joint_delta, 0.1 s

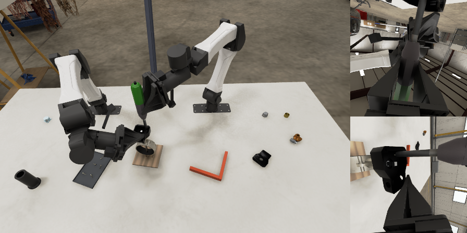R joints 21 23 82 51 31 26, 376 -12 194, -12 88 -47, -7 46 88, 0. L joints 43 -22 121 1 77 -2, 331 1 281, 56 -81 -18, 82 57 0, 30. Camera 752 130 717, -66 -3 -75, -1 100 -3

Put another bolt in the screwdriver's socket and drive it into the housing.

L500499504496500500490
